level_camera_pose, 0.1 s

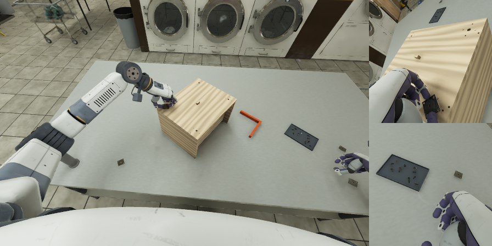R 624 614 219, -43 90 5, 69 29 66, 26, tips 16 18 106, 16 76 107, 6 43 74, -10 40 66, -21 39 59. L -86 511 456, 0 100 3, -98 1 -20, 12, tips 16 -28 107, 17 -66 108, 6 -44 67, -10 -42 60, -22 -40 53. Base. Camera 712, 0 81 58, 100 0 0
R656653305457590505569529566026t500500500i500500500m500500500r500500500l500500500 L479628364500600503402501480012t500500500i500500500m500500500r500500500l500500500 B500500500

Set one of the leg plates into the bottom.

R668659301472596504569518570027t500499501i500501500m500500499r500501499 L479629364500600504402501480000t501497499i500503499m500500499
